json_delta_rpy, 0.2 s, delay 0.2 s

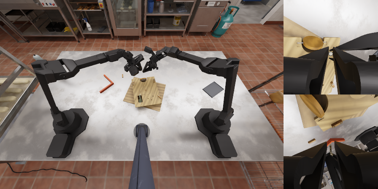R 415 -14 887, -22 72 -66, -93 5 37, 11. L 418 6 898, 18 -54 -82, 19 -80 57, 6. Head 0 60. Camera -93 0 1412, 50 0 -87, 0 -100 0

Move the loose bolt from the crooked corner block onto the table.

{"right": {"position": {"x": -1.2, "y": -3.0, "z": 0.1}, "rotation": {"roll": -0.3, "pitch": 0.3, "yaw": 0.3}, "grip": 0.16}, "left": {"grip": 0.00}}
